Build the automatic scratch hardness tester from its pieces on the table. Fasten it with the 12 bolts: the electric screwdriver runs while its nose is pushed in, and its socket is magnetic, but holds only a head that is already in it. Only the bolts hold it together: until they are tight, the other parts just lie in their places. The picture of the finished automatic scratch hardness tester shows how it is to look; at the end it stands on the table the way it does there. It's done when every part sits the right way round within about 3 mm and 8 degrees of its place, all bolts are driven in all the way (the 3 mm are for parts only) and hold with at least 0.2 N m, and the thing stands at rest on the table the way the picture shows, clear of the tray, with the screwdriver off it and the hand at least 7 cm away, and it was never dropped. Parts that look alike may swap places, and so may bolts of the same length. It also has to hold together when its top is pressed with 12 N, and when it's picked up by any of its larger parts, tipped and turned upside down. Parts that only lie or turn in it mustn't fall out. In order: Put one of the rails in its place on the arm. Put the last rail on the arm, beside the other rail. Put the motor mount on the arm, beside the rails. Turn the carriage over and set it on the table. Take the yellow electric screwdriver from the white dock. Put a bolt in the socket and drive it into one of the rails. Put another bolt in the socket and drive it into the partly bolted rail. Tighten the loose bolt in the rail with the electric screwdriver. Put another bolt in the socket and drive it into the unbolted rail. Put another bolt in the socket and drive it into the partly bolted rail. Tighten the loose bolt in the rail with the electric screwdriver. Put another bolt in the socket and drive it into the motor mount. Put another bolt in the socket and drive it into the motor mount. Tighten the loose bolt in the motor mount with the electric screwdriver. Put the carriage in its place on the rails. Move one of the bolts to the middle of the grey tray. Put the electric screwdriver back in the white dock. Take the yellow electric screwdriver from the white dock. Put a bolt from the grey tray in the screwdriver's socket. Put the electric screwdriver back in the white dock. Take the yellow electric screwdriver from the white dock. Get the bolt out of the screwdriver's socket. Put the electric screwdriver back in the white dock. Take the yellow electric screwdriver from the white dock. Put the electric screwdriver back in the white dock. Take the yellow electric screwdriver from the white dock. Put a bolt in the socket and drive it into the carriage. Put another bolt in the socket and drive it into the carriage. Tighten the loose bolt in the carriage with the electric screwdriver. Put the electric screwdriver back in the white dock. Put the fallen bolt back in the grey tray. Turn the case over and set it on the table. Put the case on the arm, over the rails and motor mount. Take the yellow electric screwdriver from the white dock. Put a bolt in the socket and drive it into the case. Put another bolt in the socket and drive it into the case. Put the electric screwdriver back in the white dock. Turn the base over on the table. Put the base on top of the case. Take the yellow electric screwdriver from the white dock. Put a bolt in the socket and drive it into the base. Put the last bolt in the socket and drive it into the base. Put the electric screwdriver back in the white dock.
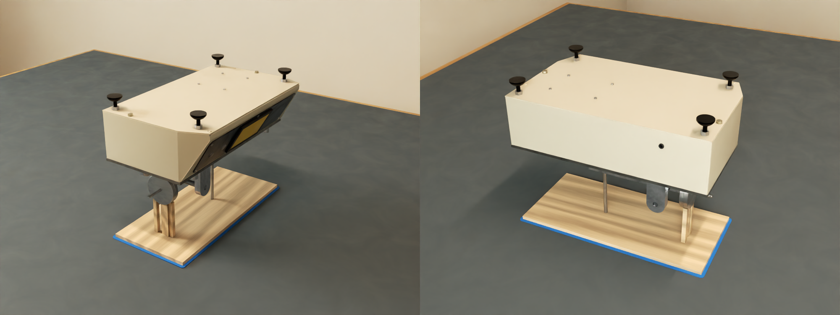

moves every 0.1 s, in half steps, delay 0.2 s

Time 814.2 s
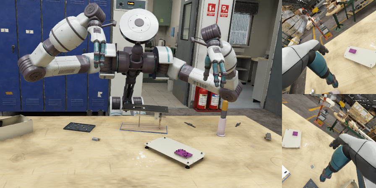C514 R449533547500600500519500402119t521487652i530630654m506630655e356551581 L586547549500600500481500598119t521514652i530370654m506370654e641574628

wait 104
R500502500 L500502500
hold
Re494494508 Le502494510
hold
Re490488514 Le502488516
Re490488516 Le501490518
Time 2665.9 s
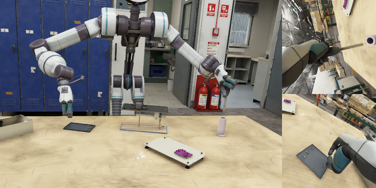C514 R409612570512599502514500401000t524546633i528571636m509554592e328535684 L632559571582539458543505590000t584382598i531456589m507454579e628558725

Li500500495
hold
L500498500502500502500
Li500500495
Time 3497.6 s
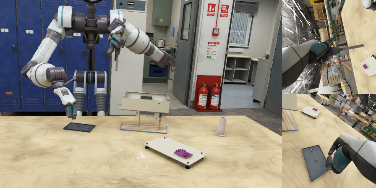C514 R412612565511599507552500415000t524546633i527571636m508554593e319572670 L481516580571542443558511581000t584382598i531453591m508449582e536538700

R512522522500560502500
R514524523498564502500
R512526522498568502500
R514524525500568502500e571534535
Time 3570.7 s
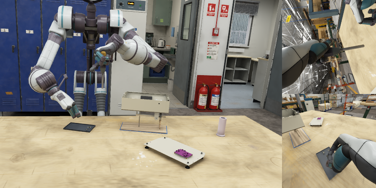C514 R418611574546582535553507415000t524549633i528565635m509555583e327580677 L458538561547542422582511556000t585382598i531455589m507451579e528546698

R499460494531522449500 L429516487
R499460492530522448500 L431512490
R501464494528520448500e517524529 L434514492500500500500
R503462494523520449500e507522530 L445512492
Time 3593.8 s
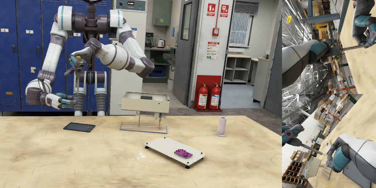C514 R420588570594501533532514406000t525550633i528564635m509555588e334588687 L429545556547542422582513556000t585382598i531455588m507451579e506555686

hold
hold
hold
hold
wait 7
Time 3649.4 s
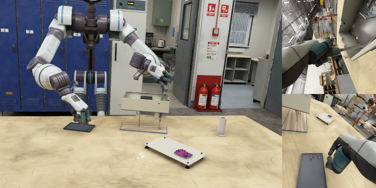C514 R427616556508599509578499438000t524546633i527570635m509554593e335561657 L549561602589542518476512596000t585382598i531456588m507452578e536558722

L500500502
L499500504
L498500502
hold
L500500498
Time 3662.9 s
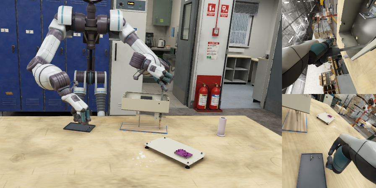C514 R427616556508599509578499438000t524546633i527570635m509554593e335561657 L549561602589542518476512596000t585382598i531456588m507452578e535558722

L498500500
L496502501
L498502502
L504500499
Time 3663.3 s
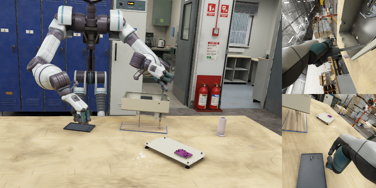C514 R427616556508599509578499438000t524546633i527570635m509554593e335561657 L549561602589542518476512596000t585382598i531456588m507452578e536558722

R500500500 L504500501
L497500504
L496500501i500500495
L501500496
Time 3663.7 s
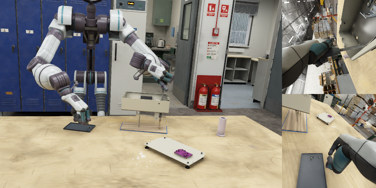C514 R427616556508599509578499438000t524546633i527570635m509554593e335561657 L549561602589542518475512596000t585382598i531456588m507452578e536558722

hold
L500498502m501497495
L497498504500502500500
L496498499
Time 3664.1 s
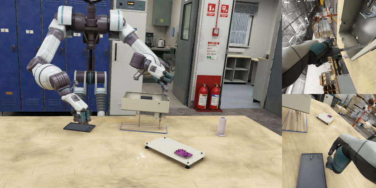C514 R427616556508599509578499438000t524546633i527570635m509554593e335561657 L549561602589542518475512596000t585382598i531456587m507452578e535558722

L500500498
L504500501
L502500502
L496500501
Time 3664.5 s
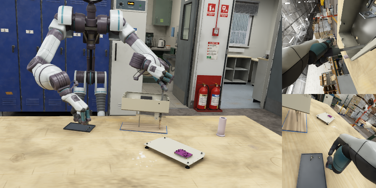C514 R427616556508599509578499438000t524546633i527570635m509554593e335561657 L549561602590541517476512596000t585382598i531456587m507452578e535558722

hold
L498500500
hold
L500500500
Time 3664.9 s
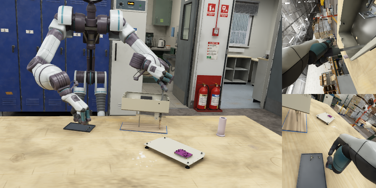C514 R427616556508599509578499438000t524546633i527570635m509554593e335561657 L549561602590541517476512596000t585382598i531456587m507452578e535558723

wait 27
L500500500500500502500
hold
L500500502
hold
L500498502500500502500
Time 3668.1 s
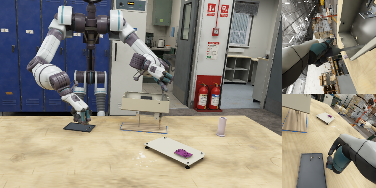C514 R427616556508599509578499438000t524546633i527570635m509554593e335561657 L549562602589541517476512596000t585382598i531456587m507452578e535558723

L500498500
L500498500502500502500
hold
hold
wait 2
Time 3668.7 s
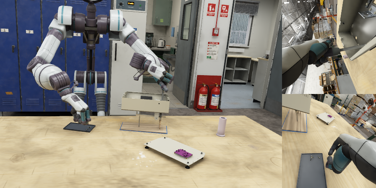C514 R427616556508599509578499438000t524546633i527570635m509554593e335561657 L549562602589542517476511596000t585382598i531456587m507452578e535558723

hold
hold
hold
hold
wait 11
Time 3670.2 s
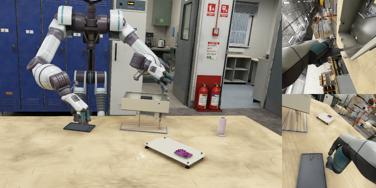C514 R427616556508599509578499438000t524546633i527570635m509554593e335561657 L549562602589542517476511596000t585382598i531456587m507452578e535558723

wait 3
L498500500
L498502500
L500504500
L500504502
L498502502
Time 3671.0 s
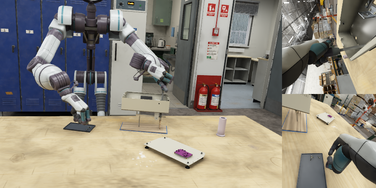C514 R427616556508599509578499438000t524546633i527570635m509554593e335561657 L549562602589542517476511596000t585382598i531456587m507452578e535558723

hold
hold
L500502500m500497495
hold
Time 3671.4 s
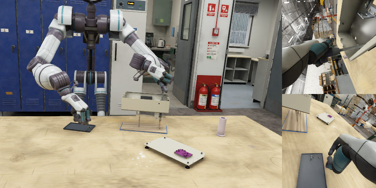C514 R427616556508599509578499438000t524546633i527570635m509554593e335561657 L549563602589542517476512596000t585382598i531456587m507452578e535559723

hold
hold
hold
hold
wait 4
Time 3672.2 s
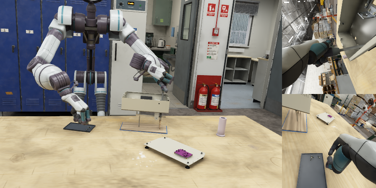C514 R427616556508599509578499438000t524546633i527570635m509554593e335561657 L549563603589542517476512596000t585382598i531456587m507452577e535559723

hold
hold
hold
hold
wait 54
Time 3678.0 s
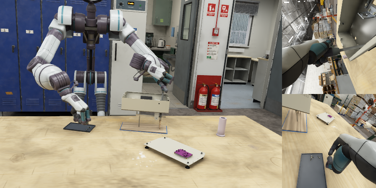C514 R427616556508599509578499438000t524546633i527570635m509554593e335561657 L549563602589542517476512596000t585382598i531456587m507452577e535559723

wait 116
L500500500
hold
hold
L498500500500500498500
L498502500
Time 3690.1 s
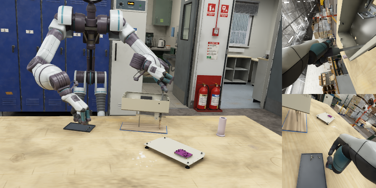C514 R427616556508599509578499438000t524546633i527570635m509554593e335561657 L549563602589542517476512596000t585382598i531456587m507452577e535559723

L500508498
L500512498502500498500
L498510500
hold
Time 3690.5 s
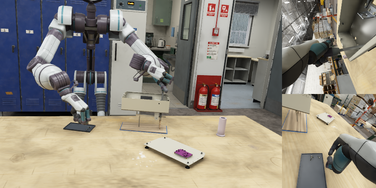C514 R427616556508599509578499438000t524546633i527570635m509554593e335561657 L549563602589542518476512596000t585382598i531456587m507452577e535559723

L500506500m501497495
L504506499
L502506500
L498506502
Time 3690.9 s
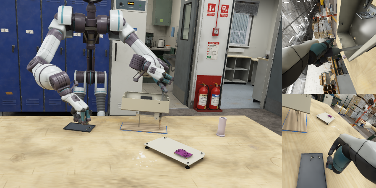C514 R427616556508599509578499438000t524546633i527570635m509554593e335561657 L549563602589541518475512596000t585382598i531456587m507452577e535559723

L498506500
L502504498e506494501
hold
L502504502
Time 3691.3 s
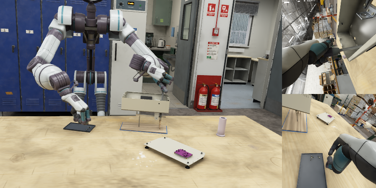C514 R427616556508599509578499438000t524546633i527570635m509554593e335561657 L549564602589542518475512596000t585382598i531456587m507452577e535559723

L498506502
L498506500
hold
L502506500
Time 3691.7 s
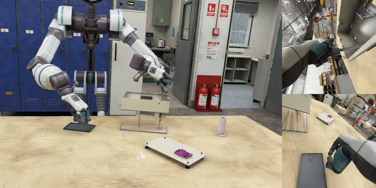C514 R427616556508599509578499438000t524546633i527570635m509554593e335561657 L549563602589542518475512596000t585382598i531456587m507452577e535558723

hold
L500506500
L498506500
hold
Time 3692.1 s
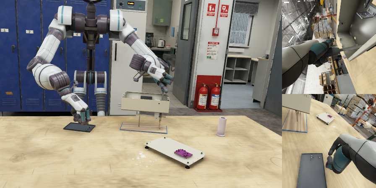C514 R427616556508599509578499438000t524546633i527570635m509554593e335561657 L549564602589542518475512596000t585382598i531456587m507452577e535558723

hold
hold
L500506500
hold
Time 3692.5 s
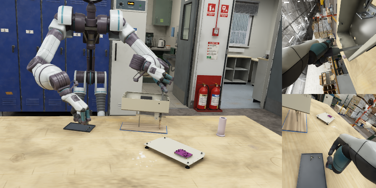C514 R427616556508599509578499438000t524546633i527570635m509554593e335561657 L549564602589541518475512596000t585382598i531456587m507452577e535559723

hold
L498506500
hold
L500506500
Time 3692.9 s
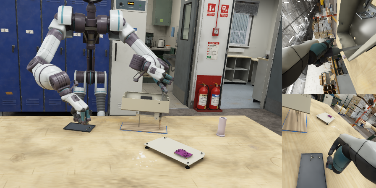C514 R427616556508599509578499438000t524546633i527570635m509554593e335561657 L549564602589541518475512596000t585382598i531456587m507452577e535559723

hold
hold
hold
hold
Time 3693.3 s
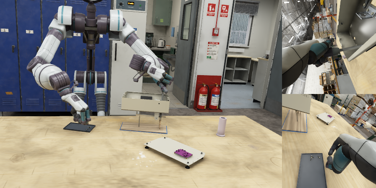C514 R427616556508599509578499438000t524546633i527570635m509554593e335561657 L549564602589541518475512596000t585382598i531456587m507452577e535559723

hold
hold
hold
hold
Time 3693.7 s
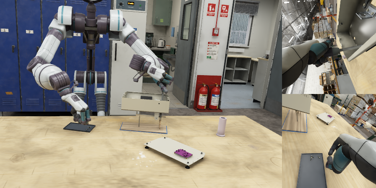C514 R427616556508599509578499438000t524546633i527570635m509554593e335561657 L549564602589541518475512596000t585382598i531456587m507452577e535559723

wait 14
L500506500
L500510500
L500510500501502496500
hold
hold
L502508498502500498500
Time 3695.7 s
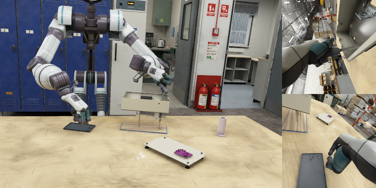C514 R427616556508599509578499438000t524546633i527570635m509554593e335561657 L549564602590541517476512596000t585382598i531456587m507452577e535559723

hold
L502508500
hold
hold
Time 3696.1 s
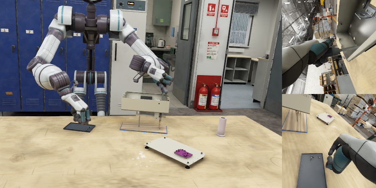C514 R427616556508599509578499438000t524546633i527570635m509554593e335561657 L549564602589541517476512596000t585382598i531456587m507452577e535559723

hold
hold
hold
hold
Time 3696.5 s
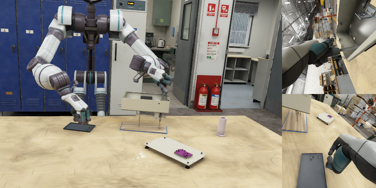C514 R427616556508599509578499438000t524546633i527570635m509554593e335561657 L549565602589541517476512596000t585382598i531456587m507452577e535559723

Li501500495m500497495
hold
L502502498
L500498498502500498500
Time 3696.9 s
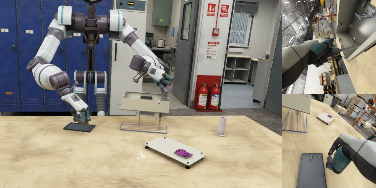C514 R427616556508599509578499438000t524546633i527570635m509554593e335561657 L549565602589541517476512596000t585382598i531457587m507453577e535559723

L500496500502500500500
L500498500
L500498500i500500495
hold
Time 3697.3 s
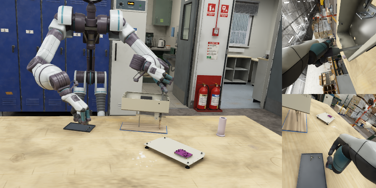C514 R427616556508599509578499438000t524546633i527570635m509554593e335561657 L549564602589542518476512596000t585382598i531457587m507453577e535559723

hold
hold
hold
hold
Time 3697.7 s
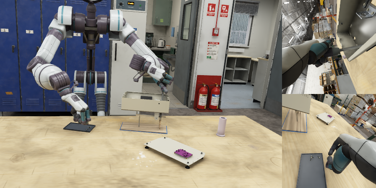C514 R427616556508599509578499438000t524546633i527570635m509554593e335561657 L549564602590541518476511596000t585382598i531457587m507453577e535559723

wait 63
L500498500
L500494502
L500486502
L500474502500500502500
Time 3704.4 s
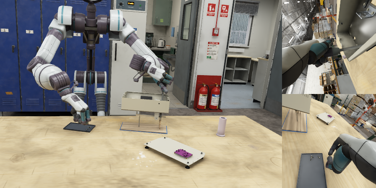C514 R427616556508599509578499438000t524546633i527570635m509554593e335561657 L549564602589541518476511596000t585382598i531457587m507453577e535559723

L498460502
L498448500
L498438498e509478485
L497432495498500502500
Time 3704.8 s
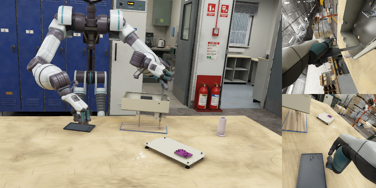C514 R427616556508599509578499438000t524546633i527570635m509554593e335561657 L549558603589541518476511596000t585382598i531457587m507453577e536557722

L497438495
L497456495
L498474498
L500488498
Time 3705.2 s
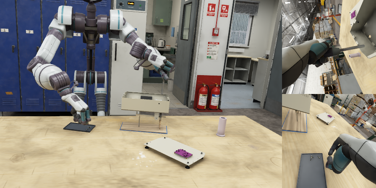C514 R427616556508599509578499438000t524546633i527570635m509554593e335561657 L549545602589542517476512596000t585382598i531457587m507453577e537553718

hold
L500498500
hold
hold
hold
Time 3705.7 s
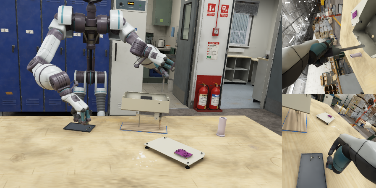C514 R427616556508599509578499438000t524546633i527570635m509554593e335561657 L549543601589542517476512596000t585382598i531457587m507453577e537552717

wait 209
R500500502500502500500 L496496499
R499502506500512500500 L491488496500504502500
R500504510500524500500 L477482490500512502500
R501506518500540500500 L455480482500522500500
R504508525500554500500 L434482472500532500500e506494501
